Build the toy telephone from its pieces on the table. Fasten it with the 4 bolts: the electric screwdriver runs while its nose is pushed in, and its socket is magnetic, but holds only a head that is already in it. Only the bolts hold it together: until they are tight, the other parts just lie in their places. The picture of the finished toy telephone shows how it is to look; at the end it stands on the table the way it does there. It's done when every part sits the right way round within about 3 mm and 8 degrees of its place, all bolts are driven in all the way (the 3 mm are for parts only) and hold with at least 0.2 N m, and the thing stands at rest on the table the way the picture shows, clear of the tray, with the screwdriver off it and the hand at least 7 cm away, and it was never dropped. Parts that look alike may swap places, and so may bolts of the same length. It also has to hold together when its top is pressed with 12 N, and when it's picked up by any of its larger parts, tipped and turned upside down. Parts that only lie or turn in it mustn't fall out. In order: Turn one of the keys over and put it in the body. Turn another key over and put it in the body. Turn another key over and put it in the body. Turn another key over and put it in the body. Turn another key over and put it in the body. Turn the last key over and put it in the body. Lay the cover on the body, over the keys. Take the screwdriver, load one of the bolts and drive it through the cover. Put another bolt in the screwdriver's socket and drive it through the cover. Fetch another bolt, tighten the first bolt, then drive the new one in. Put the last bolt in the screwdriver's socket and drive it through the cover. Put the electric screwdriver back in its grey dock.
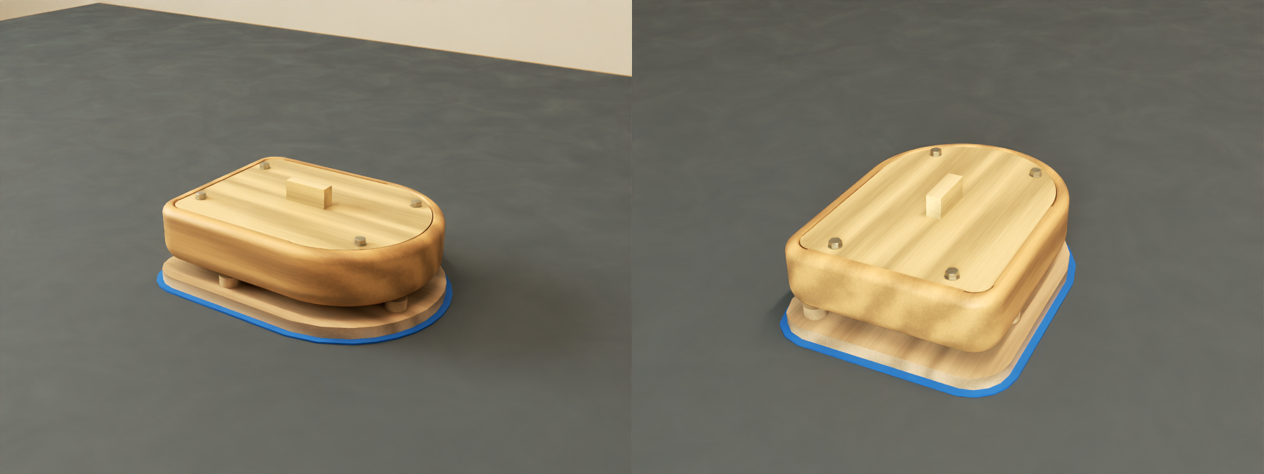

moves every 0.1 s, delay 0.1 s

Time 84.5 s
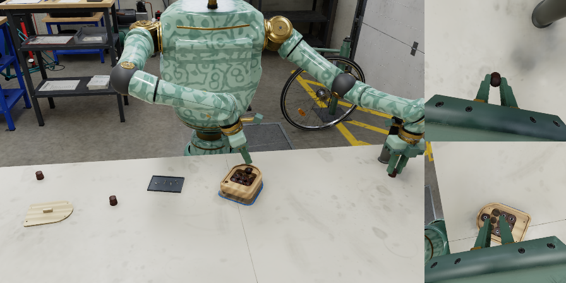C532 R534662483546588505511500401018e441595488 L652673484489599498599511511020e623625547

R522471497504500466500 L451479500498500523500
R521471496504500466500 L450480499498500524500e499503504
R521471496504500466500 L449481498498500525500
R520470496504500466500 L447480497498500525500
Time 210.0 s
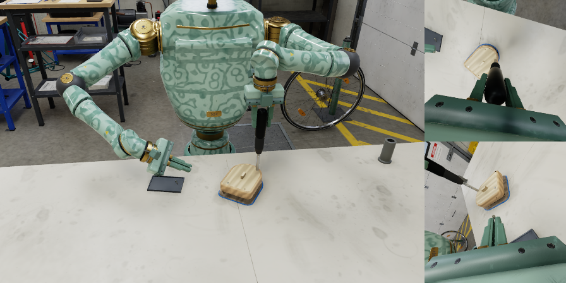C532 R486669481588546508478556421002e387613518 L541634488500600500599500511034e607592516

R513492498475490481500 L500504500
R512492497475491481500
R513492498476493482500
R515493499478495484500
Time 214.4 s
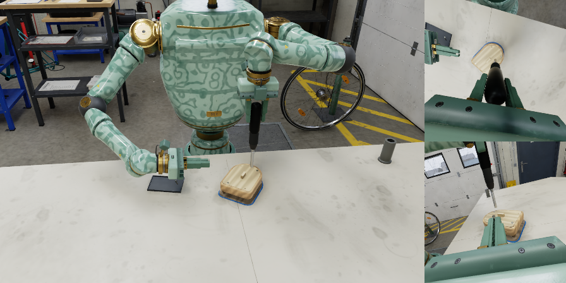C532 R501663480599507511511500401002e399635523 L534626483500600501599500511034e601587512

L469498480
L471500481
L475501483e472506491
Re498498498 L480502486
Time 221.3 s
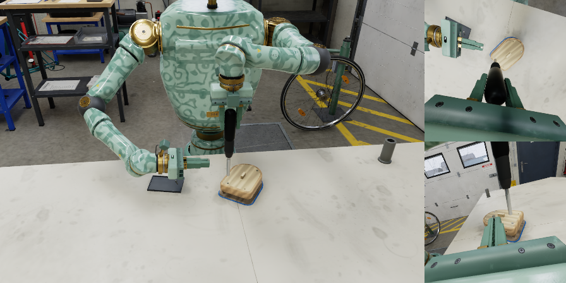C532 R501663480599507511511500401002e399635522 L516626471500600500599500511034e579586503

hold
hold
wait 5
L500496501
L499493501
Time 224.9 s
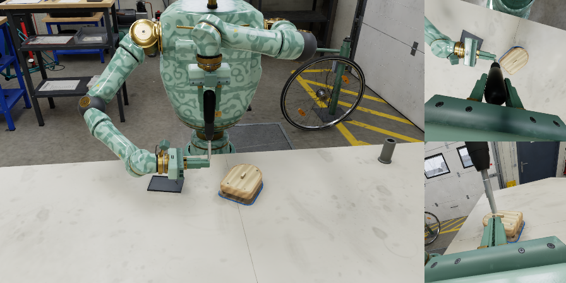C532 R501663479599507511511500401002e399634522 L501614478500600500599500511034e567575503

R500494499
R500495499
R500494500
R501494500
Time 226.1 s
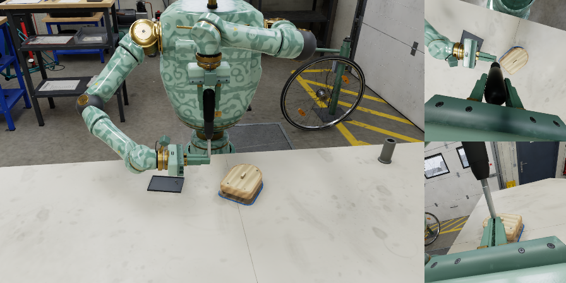C532 R501659478599508511511500401003e398633521 L501613478500600500599500511034e567574503

R501499501
R500501501
R500502501
R500501501
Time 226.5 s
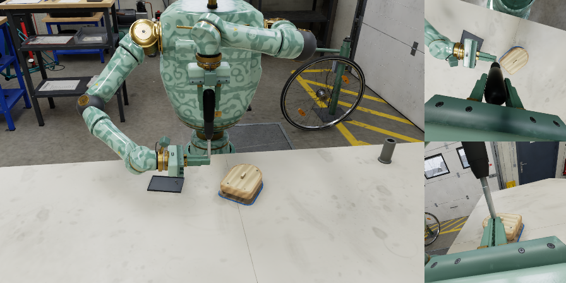C532 R501660478599508511511500401002e399633521 L501614478500600500599500511034e567574503

hold
R500500501
hold
hold
hold
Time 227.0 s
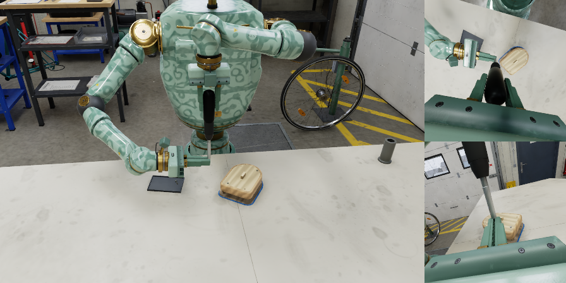C532 R501660478599507511511500401002e399633521 L501614478500600500599500511034e567575503

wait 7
R500499500500500500515
hold
hold
R500500501
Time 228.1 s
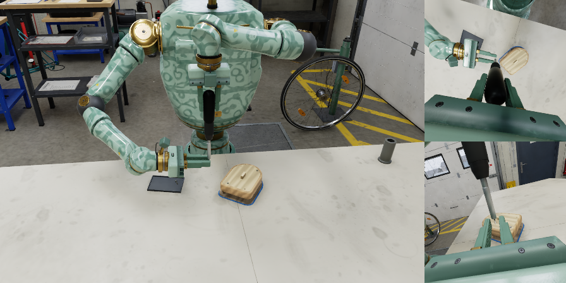C532 R501660478599507511511500401017e399633521 L501614478500600500599500511034e567575503

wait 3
R498499501
R495499500499500500500
R491500500496499502500 L503499503
R487502500493498504500 L507500505
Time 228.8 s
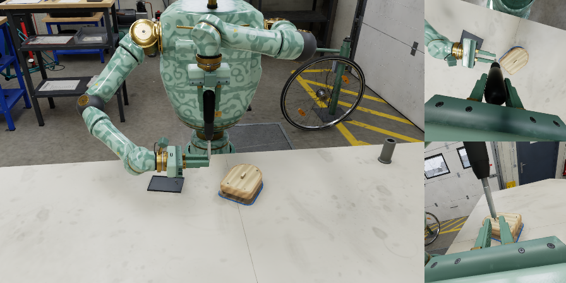C532 R500660478599508511511499401017e398633521 L501614478500600500599500511034e567575503

R487503501488497508500 L513502508
R488504502483496511500 L520504511e522507502
R489505503478494514500 L526506514
R491507504476493516496 L529506517
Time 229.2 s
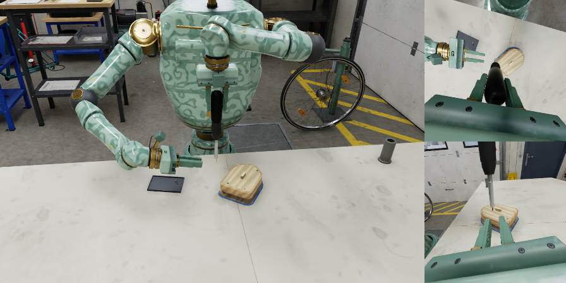C532 R494662479596524513518480404017e394628521 L508616482500600499599500511034e574577503

R492508504476491516500 L530507518
R491508503476489516496 L529508516
R490507503477488517500 L526510515e527511508
R490506504478487517500 L522512514
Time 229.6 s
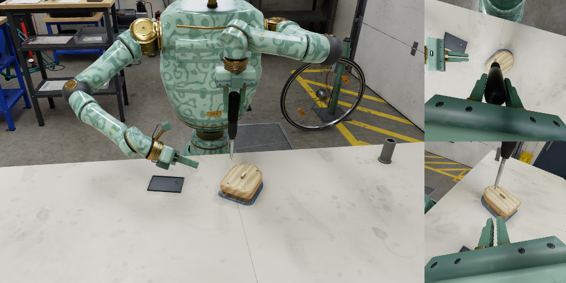C532 R490666480585551512540453421008e390619518 L521620489500600499599500511034e588579506

R490506503479485517500 L517512511
R490506503480483517500 L511511508
R489507503481482518500 L507509505
R489507503483481518500 L504507504
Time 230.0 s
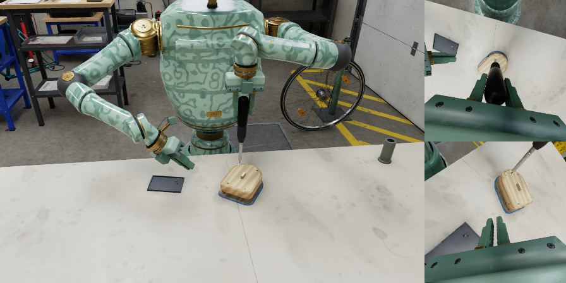C532 R486669481566575509568446451008e390611514 L527626493500600500599500511034e596584509

R488506503485479518500 L503503502
R488505503486479518500e511481483
R488505503487478518500
R489504503489477518500
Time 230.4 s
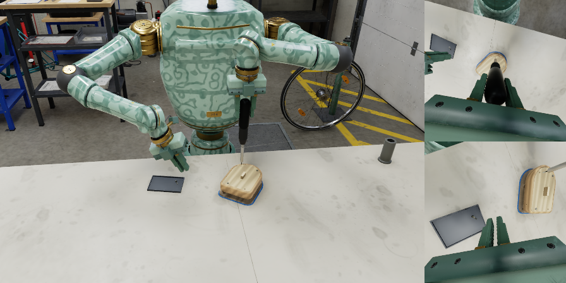C532 R480672482541591506591460489008e394604507 L528628494500600500599500511034e598586510

R489504503491477518500
R490505504493477518500
R491507503495480517500
R492510502496484514500
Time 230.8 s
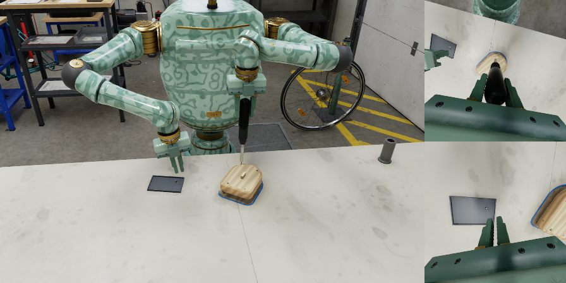C532 R476674483513599503596487526008e401597500 L528628494500600500599500511034e598586510

R495513502497488509500
R497515501498493505500
R498513501
R500509501
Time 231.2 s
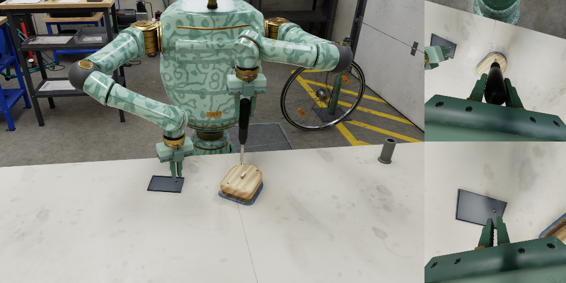C532 R473680483500600500591500541008e408596496 L528628494500600500599500511034e598586510

R501505501
hold
hold
hold
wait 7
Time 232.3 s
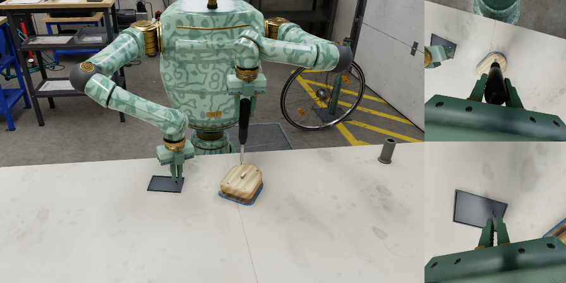C532 R474682483501600500591499541008e409597496 L528628494500600500599500511034e598586510

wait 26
R499499500500500500504
R499501501 L499499502
R499503503 L499500503
R499505505 L500501503
R498505505 L501501503
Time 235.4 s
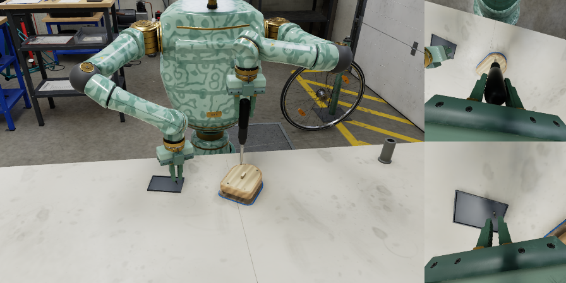C532 R473683484501600500591499540012e409598496 L528628494500600500599500511034e597586510

R498505505500499500500 L500501503
R498505505 L499501502
R499505504 L500502501
R500504502 L500502500
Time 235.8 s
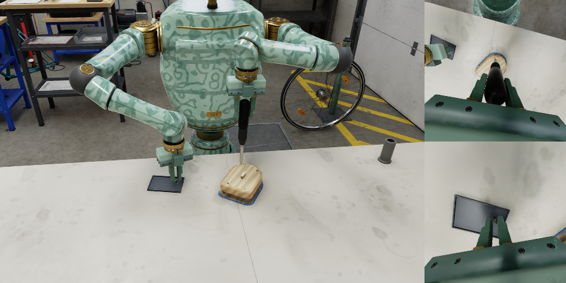C532 R472686486500600500591499541012e408599497 L528629495500600500599500511034e598587510

R500503501 L500501500
R500503501 L500500500
R500502500 L500500501
R500502500
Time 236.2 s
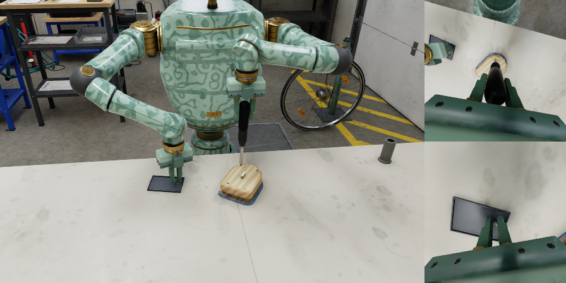C532 R472687486501600500591499541012e408600497 L528631495500600500599500511034e598588510

hold
hold
R500499500500500500497
R500499500500500500497
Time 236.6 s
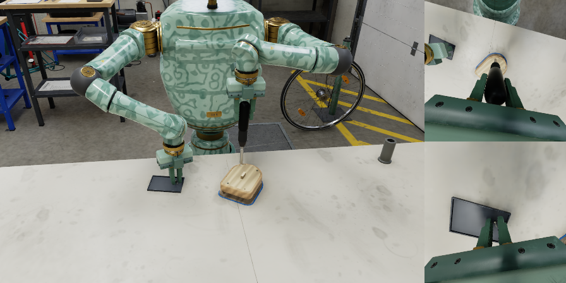C532 R472688486501600500591499541012e409601497 L528631495500600500599500511034e598588510

R500499501500500500497
hold
R500500500
hold
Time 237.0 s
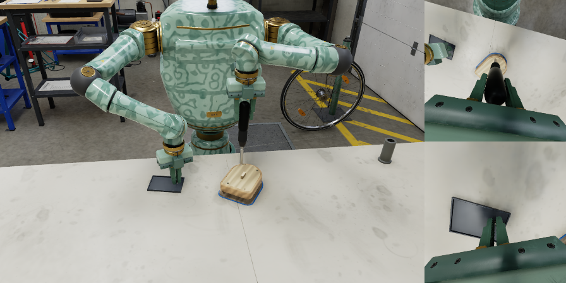C532 R472688486500600500591499541006e409600497 L528631495500600500599500511034e598588510

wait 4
R500499501
R499498501
R499498500
R497498500
R496499500
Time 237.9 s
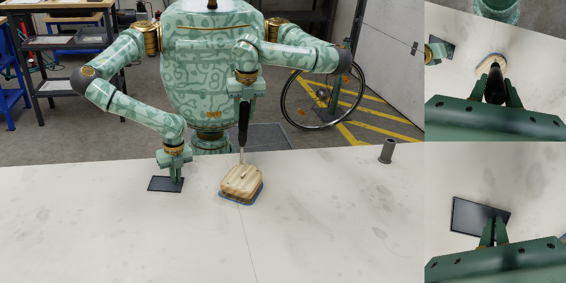C532 R472688486500600500591499541006e408600497 L528631495500600500599500511034e598588510

R497501500
R499501500500500500503
hold
R500500501
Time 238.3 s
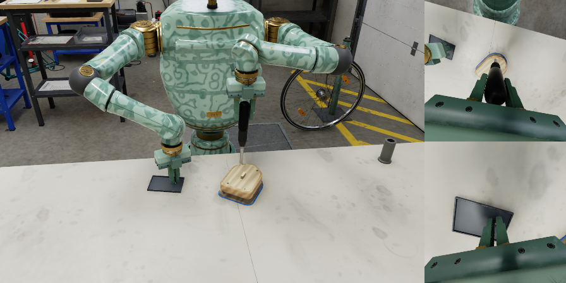C532 R471688486500600500591499541007e407600497 L528631495500600500599500511034e598588510

hold
R500499501
R500496500
R500493499
